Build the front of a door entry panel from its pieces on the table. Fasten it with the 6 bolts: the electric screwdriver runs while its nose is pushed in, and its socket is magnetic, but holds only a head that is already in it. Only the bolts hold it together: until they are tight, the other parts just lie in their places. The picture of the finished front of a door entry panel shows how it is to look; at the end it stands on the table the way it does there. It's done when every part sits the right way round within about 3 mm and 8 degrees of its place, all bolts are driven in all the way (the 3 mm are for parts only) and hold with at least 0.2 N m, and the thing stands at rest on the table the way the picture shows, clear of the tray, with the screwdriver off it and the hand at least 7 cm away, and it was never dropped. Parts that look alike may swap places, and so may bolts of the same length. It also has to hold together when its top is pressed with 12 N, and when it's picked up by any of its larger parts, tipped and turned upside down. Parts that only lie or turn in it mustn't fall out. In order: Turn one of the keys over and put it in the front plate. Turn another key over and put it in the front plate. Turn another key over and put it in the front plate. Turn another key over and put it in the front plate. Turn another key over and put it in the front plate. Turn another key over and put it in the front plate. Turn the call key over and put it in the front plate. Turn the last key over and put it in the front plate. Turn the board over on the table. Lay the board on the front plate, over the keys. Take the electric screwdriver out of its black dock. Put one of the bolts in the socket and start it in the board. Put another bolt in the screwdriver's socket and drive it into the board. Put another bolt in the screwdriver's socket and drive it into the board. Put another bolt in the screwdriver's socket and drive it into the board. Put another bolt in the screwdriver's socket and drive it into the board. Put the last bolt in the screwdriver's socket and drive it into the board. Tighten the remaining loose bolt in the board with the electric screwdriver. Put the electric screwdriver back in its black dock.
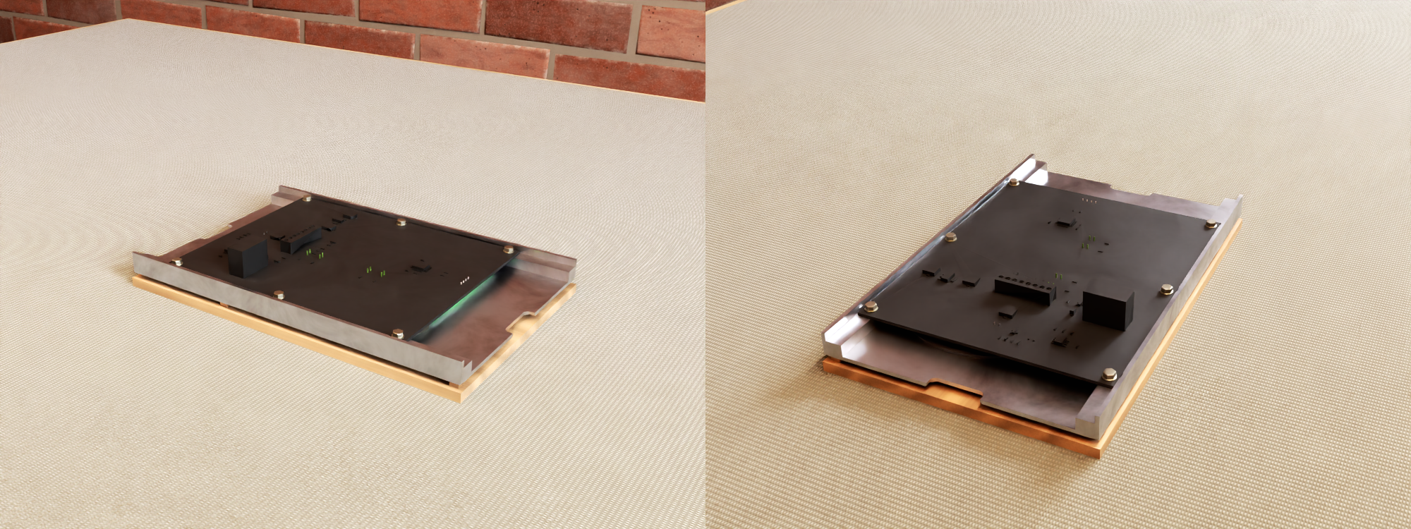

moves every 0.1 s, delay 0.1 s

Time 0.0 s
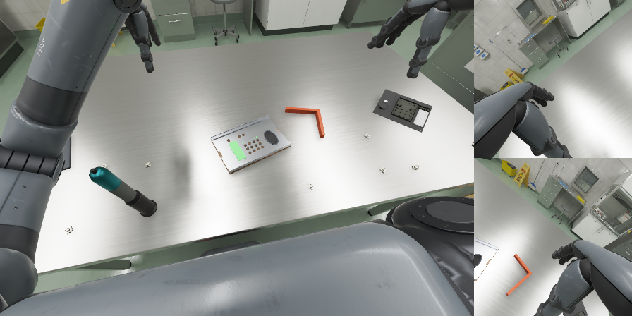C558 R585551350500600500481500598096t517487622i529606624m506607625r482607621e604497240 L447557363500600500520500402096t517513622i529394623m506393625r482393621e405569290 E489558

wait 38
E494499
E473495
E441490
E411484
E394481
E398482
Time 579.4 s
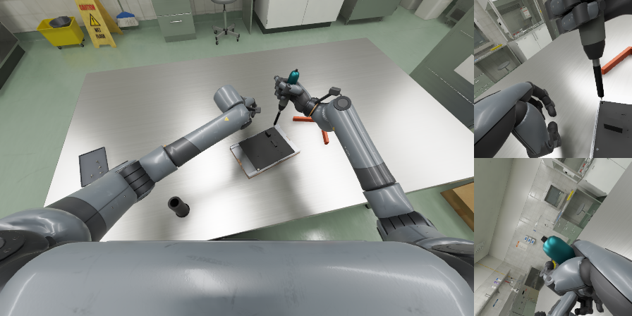C560 R529600380401485505503513599000t538559605i524538569m506536569r487533563e594606265 L514641381520598501474506404001t518466607i525441609m506456575r487460566e436600292 E500560

L502501501505502501500
hold
R499499500499500499500
L500500500
R500499500
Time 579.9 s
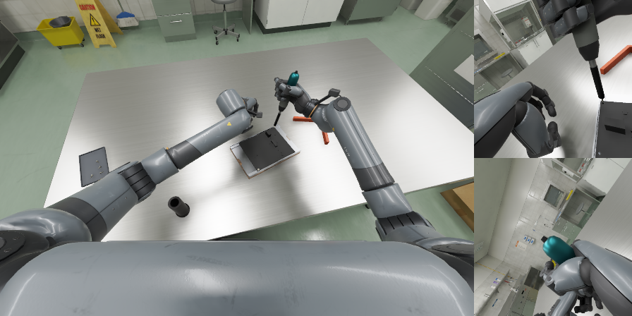C560 R529600380401485505503514599000t538559605i524538569m506536569r487533563e594606265 L515641382519598504472510405001t518466607i525441609m506456575r487460566e436600291 E500560

hold
Rr499509491
hold
hold
hold
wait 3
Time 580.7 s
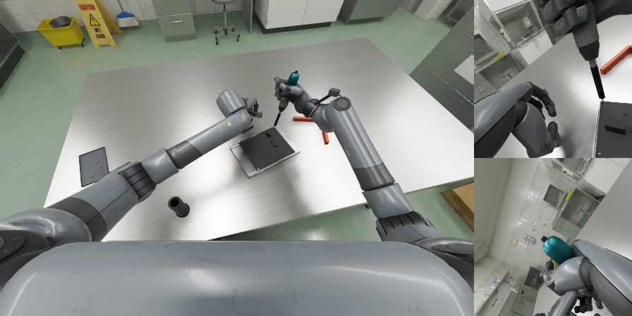C560 R529600380401485505503514599000t538559605i524538569m506536569r487533563e594606265 L515641382519598504472510405001t518466607i525441609m506456575r487460566e436600292 E500560

hold
hold
hold
hold
hold
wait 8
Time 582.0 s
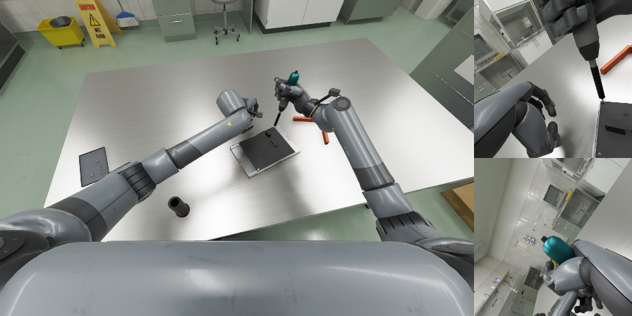C560 R529600380401485505503514599000t538559605i524538569m506536569r487533563e594606265 L515641382519598504472510405001t518466607i525441609m506456575r487460566e436600292 E500560

hold
hold
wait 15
R500500499m501507489
R499503498
R498504498
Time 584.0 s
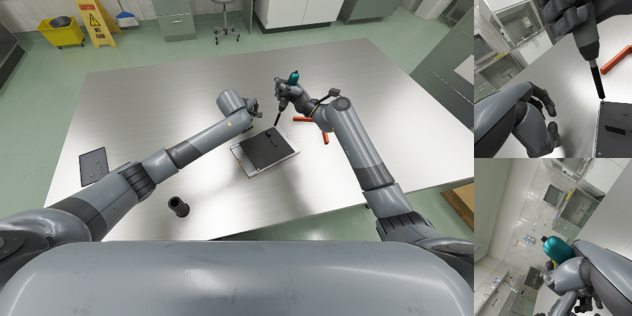C560 R529600380401485505503514599000t538559605i524538569m506536569r487533563e594606264 L515641382519598504472510405001t518466607i525441609m506456575r487460566e436600292 E500560

R499503499i501509487
R500502501i501509487
R501502501i501509487m501508490
R501501501i501509487
hold
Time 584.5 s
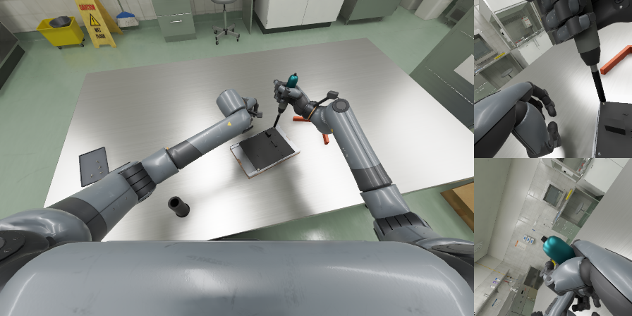C560 R529602380401485505503514599000t538559605i524538569m506536568r487533563e593607265 L515641382519598504472510405001t518466607i525441609m506456575r487460566e436600292 E500560

R501501501
hold
R499501498502500499500
R494500493505500496500
R490500490506500493500
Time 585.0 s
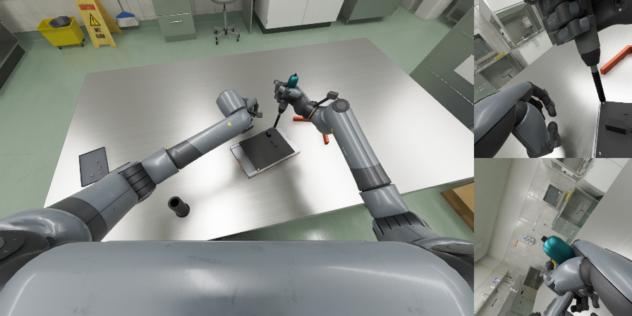C560 R529603379401486505504512599000t538559605i524538569m506536569r487533563e592607264 L515641382519598504472510405001t518466607i525441609m506456575r487460566e436600291 E500560

R489500489507499492500
R490500490507499493500e504500495
R490501491505500494500
R493501493504500495500
R496499496
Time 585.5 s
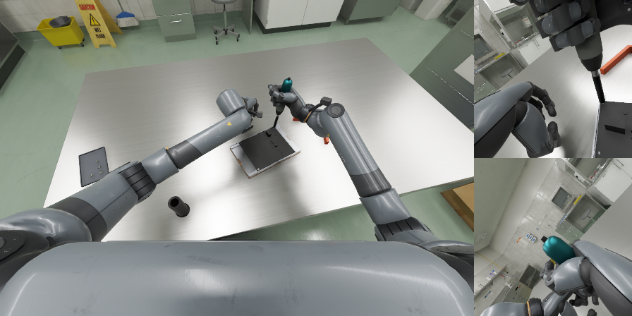C560 R524604374400497504504500600000t538559605i524538569m506536569r487533563e594607261 L515641382519598504472510405001t518466607i525441609m506456575r487460566e436600292 E500560

Rm501508491
hold
Rr499510492
hold
R500500498500496500500
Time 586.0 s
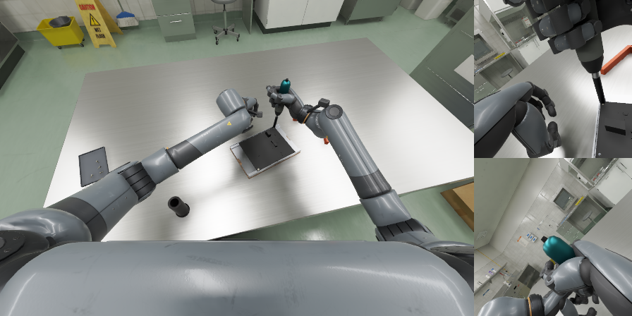C560 R523604374400498504504499600000t538559605i524538569m506537569r487533563e594607261 L515641382519598504472510405001t518466607i525441609m506456575r487460566e436600292 E500560

R500501495500489499500
R500501497
R500501502500504500500
R500501506500515500500
R500500506500518500500
